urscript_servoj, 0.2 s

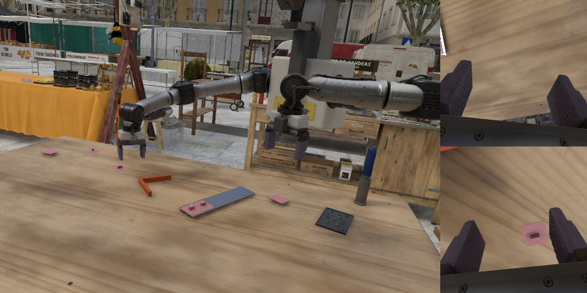R joints 74 37 -83 60 -99 81 -55, 652 -342 88, 0 0 -100, 98 -21 0, 76. L joints 99 54 -95 108 95 -89 57, 501 270 266, 1 0 -100, -5 100 0, 88. Torso joints 306. Base. Camera 1205 756 501, -66 -70 -28, -74 66 9
servoj([1.2850, 0.6516, -1.4520, 1.0423, -1.7330, 1.4120, -0.9678]) # right
rq_move(49) # right
servoj([1.7194, 0.9349, -1.6664, 1.8907, 1.6580, -1.5619, 0.9978]) # left
rq_move(15) # left
set_torso([0.306])
set_base([0.000, 0.000, 0.0000])

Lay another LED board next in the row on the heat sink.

servoj([1.2931, 0.6622, -1.4504, 0.9506, -1.7183, 1.4093, -1.1838]) # right
